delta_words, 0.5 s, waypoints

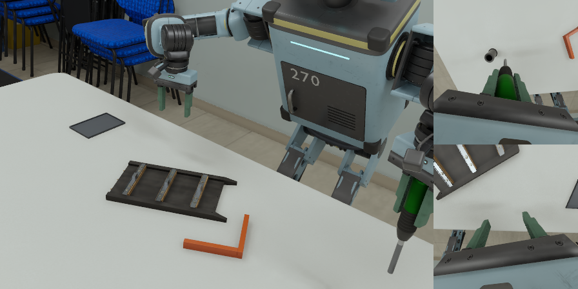R -75 563 1159, 1 100 1, -92 0 40, 70. L 354 438 583, 0 100 0, -53 0 85, 31. Base. Camera 1461, 4 50 87, 100 -8 0

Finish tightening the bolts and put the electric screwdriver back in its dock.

R left 1 up 2 tipaway 0 L right 48 up 6 near 43 tipnear 1 close 31 B500500500
